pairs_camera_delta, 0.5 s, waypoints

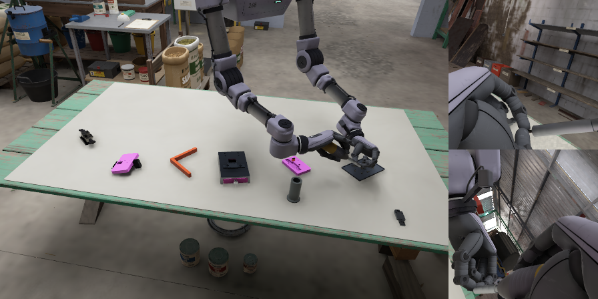R 409 11 1129, 81 57 13, 59 -81 -8, 25, tips 15 21 124, 22 62 125, 5 60 125, -11 55 122, -36 83 110. L 499 68 1172, -38 86 -34, -76 -8 65, 0, tips 16 -41 108, 21 -52 110, 5 -44 67, -12 -41 60, -27 -38 55. Base. Camera 827, 1 -82 -58

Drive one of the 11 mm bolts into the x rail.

R: position x=+0 y=+0 z=+0 rotation rx=+0.0 ry=-0.2 rz=+0.1 grip=-15 thumb thumb_x=+4 thumb_y=+40 thumb_z=-15 index index_x=-2 index_y=-26 index_z=-12 middle middle_x=+0 middle_y=-12 middle_z=-6 ring ring_x=+0 ring_y=+0 ring_z=+0 little little_x=+0 little_y=+0 little_z=+0 | L: position x=-2 y=+2 z=+2 rotation rx=+0.0 ry=+0.0 rz=+0.0 thumb thumb_x=+1 thumb_y=-2 thumb_z=-1 index index_x=+0 index_y=+2 index_z=-1 middle middle_x=+0 middle_y=+0 middle_z=+0 ring ring_x=+0 ring_y=+0 ring_z=+0 little little_x=+0 little_y=+0 little_z=+0 | base forward=+0 left=+0 turn_left=+0.0
